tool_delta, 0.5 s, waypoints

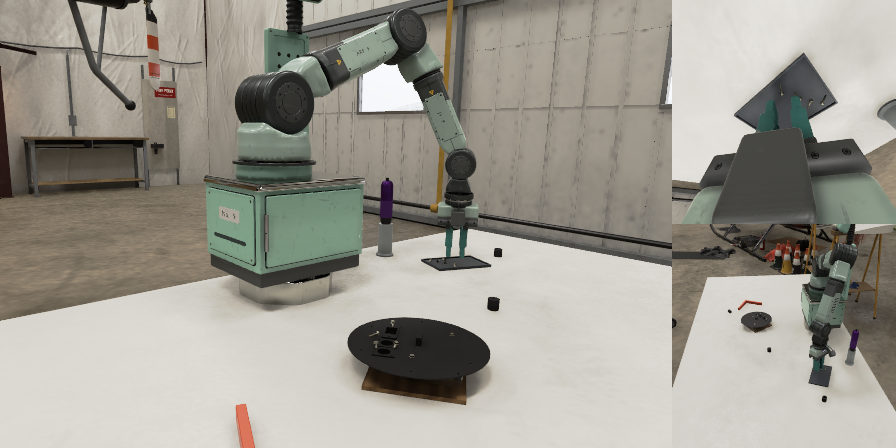R 305 293 1191, 2 100 7, -98 0 21, 22. Camera 1091, 0 19 98, 100 -2 0

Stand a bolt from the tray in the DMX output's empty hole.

R500500506500500500488
